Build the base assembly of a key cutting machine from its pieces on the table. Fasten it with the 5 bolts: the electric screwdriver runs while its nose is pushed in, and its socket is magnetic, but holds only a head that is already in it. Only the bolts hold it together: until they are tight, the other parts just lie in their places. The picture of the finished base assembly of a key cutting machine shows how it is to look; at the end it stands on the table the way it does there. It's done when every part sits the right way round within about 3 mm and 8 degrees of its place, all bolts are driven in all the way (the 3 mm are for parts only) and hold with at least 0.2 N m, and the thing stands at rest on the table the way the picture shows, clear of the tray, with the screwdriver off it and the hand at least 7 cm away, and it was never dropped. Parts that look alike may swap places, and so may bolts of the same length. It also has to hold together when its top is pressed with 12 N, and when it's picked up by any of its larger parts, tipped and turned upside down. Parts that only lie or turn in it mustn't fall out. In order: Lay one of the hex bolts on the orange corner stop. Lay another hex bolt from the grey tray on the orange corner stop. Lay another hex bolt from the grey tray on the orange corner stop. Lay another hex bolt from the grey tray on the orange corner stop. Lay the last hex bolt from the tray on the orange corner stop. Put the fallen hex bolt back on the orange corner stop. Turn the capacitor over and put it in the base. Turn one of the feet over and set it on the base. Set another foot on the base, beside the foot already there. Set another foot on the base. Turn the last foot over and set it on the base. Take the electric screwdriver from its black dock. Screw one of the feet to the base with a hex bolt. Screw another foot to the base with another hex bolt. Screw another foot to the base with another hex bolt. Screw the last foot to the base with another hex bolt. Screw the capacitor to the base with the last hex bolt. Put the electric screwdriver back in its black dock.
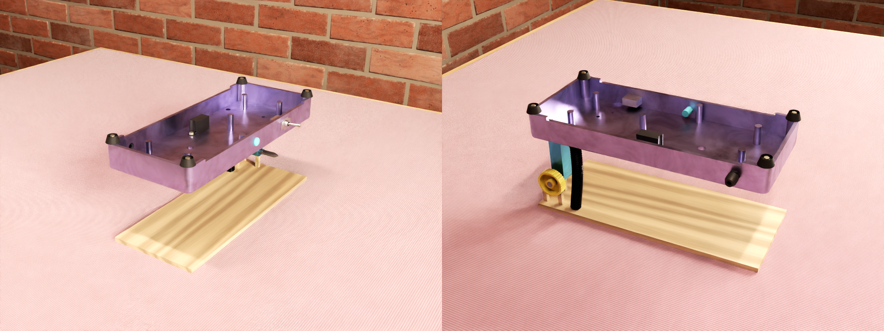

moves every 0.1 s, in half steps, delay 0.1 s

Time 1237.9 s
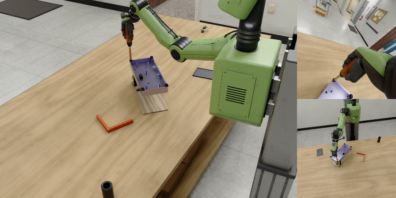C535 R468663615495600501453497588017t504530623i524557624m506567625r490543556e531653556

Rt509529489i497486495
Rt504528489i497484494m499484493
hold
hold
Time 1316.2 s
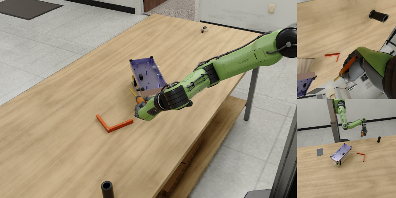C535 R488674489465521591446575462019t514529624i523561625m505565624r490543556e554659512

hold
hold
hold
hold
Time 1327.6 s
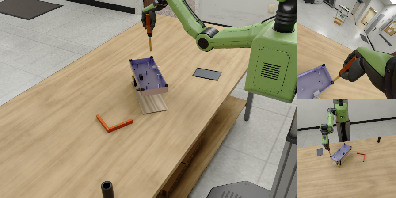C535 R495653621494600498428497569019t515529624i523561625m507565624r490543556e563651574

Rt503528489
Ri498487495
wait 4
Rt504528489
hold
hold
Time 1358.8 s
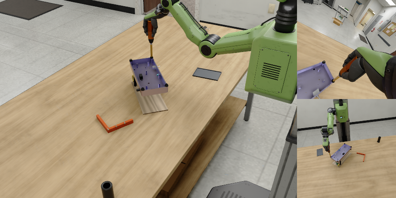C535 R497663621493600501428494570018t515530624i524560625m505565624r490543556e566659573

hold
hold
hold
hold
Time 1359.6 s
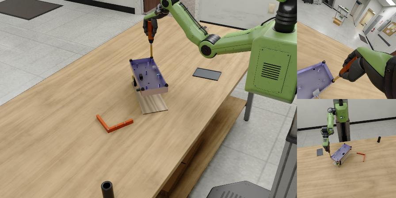C535 R497663621493600501429494570018t515530624i524560625m505565624r490543556e566659573

hold
hold
hold
hold
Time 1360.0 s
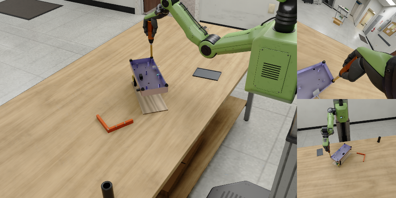C535 R497663621493600501429494570018t515530624i524560625m505565624r490543556e566659573

R500506500500502500500
R499508502
R501508503
Rm501483492
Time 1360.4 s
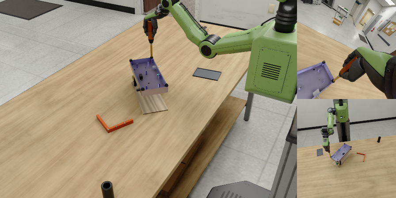C535 R497663621492600501429494570018t515530624i524560625m505565624r490543556e566659573

hold
hold
R498508499
R498508499
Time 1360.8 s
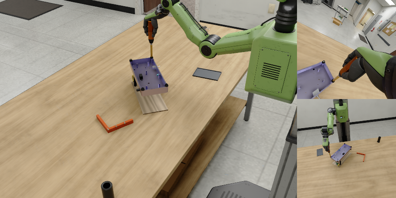C535 R497663621492600501429494570018t509530624i524558624m508567625r490543556e566659573

R501500503500500500500t515530488i498492497m497480491
Rt519531488i498494498
Ri497491497m498479491
R503502503t506529489i497486495m500482492
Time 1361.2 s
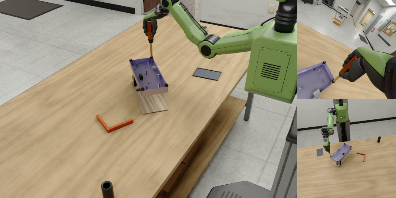C535 R496663621492600500429494570018t515530624i524560625m506566624r490543556e566659573

Rt500529489i497484494
hold
Ri497485494
hold
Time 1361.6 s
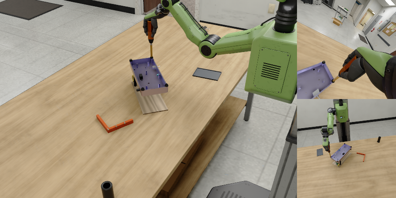C535 R497662621492600501429494570019t518529624i524561625m507565624r490543556e566659573

Rt501530488m499484493
R498506499
R498508499i498486495
R499508502t501530488
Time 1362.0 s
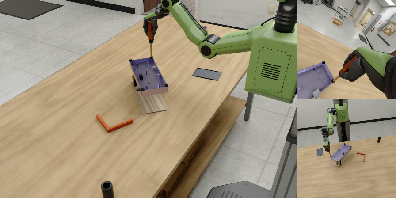C535 R497663621492600501429494570019t517529624i523561625m506565624r490543556e566659573

R499508502
R500510500
hold
Ri497487495m499483492
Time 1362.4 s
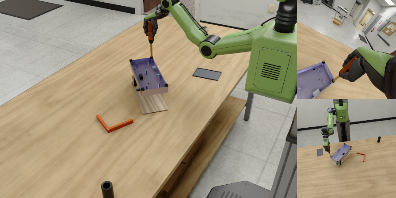C535 R497663621492600501429494570018t512529624i524559625m507566625r490543556e566659573

Rt512530489i497491497m498479491
R502510507t519531489i498495498m498478490
Rt520531489i498498499
Rt515530488i498494497
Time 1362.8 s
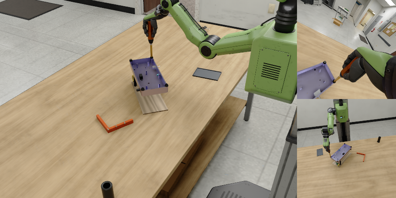C535 R496663621492600501429494570017t511530624i524556624m508568625r490543556e566659572

Rt511529489i498492497m498478490
R503508503t506529489i497489496m497476490
Rt501528489i497488496m497477490
hold
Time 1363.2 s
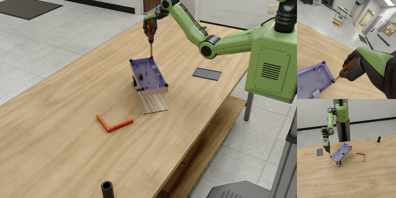C535 R496663621491600501429493570016t521532624i523559625m505566625r490543555e566660573

Rt499528489m501479490
Rt498528488
hold
Rt497528489
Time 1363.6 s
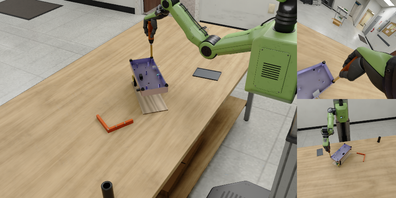C535 R497663621491600501429493570016t521531624i523558625m507566625r490543556e566660573

hold
Rt496528489i498489496
hold
R501506503t496529488
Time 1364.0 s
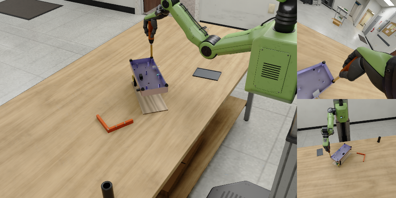C535 R497663621491600501429493570016t520531624i523558625m507566625r490543556e566660573

R501502503
R501502503t496529488
Ri499490496
Rt495529488
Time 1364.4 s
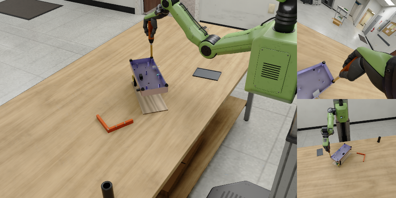C535 R497663621492600501429494570016t519531624i523558625m507566625r490543556e566659573

R502504501
Ri498492497
Rt495529488
hold
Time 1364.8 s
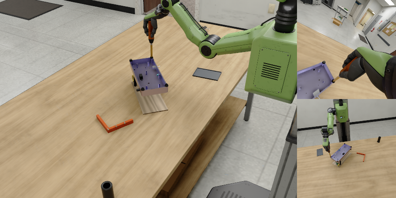C535 R497663621492600501429494570016t519531624i524557624m507566625r490543556e566659573

hold
Rt495529488
hold
Rt494529488
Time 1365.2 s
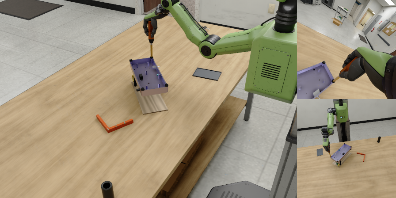C535 R497663621492600501429494570016t519531624i524557624m507566625r490543556e566659573

hold
hold
Ri498493498
R501506503t496515495i499496499m499489496
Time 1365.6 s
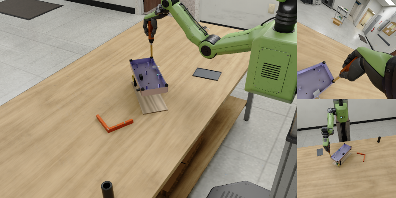C535 R497663621492600500429494570016t518530624i524557624m508566625r490543556e566659573

Rt501500500i500500499m500499500
Rt500499500i500501500m500501500
Rt500498500i500503500m500502500
Rt499497500i500504500m500503500
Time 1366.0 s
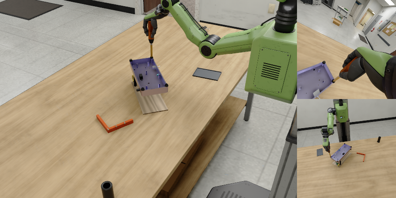C535 R497663621492600501429494570020t519528625i524559625m508568625r490543556e566659573

Rt498495500i500508500m500504500r500499502
Rt496496500i500509501m499503500r500498507
R499504502t497498500i500506501m499499500r500497508
Rt498500500m499497500r500497507
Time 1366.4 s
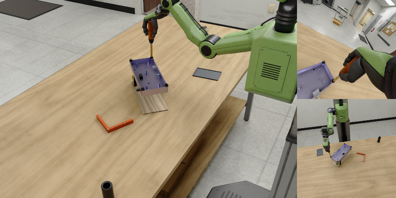C535 R497663621492600501429494570031t516524625i524568625m507572625r490541560e566659573

Rt499501500r500500506
R500504500501498498500r500501506
R502504501503496497500r500502505
R501504503503494497500i499500500r500501502
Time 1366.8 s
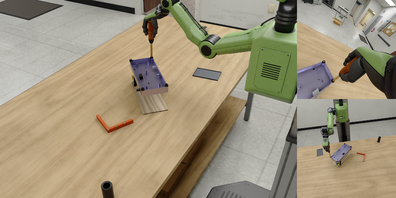C535 R497663622493600501428494569029t515525625i524569625m506569625r490540568e566659573

R501504503504494495500r500500498
R501504503504494495500r500499497
R500504500
Rr500500498
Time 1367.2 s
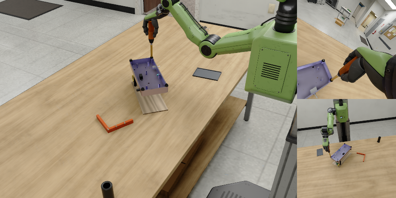C535 R498663622495600504425494566029t515525625i523569625m506569625r490540567e566659573

hold
hold
hold
hold
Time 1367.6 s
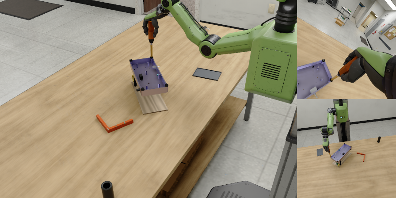C535 R498663622495600504425494566029t515525625i523569625m506569625r490540566e566659573

hold
hold
hold
Rt500506500i500495500m500495500
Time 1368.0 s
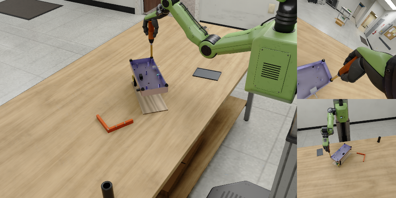C535 R498663622495600504425494566029t515525625i523569625m506569625r490540566e566659573

hold
Rt500501500i500495500m500499500
Rt501510497i500496499m500495498
Rt502522493i499491497m500490496r500500497
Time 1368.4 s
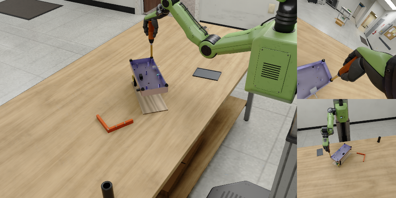C535 R498663622495600504425494566026t515526625i524566626m506567626r490540566e566659573

Rt503532488i498486495m499485494
Rt503531488i498486495m499485494r500500497
Rt503531487i498485495m499484493r500500497
hold
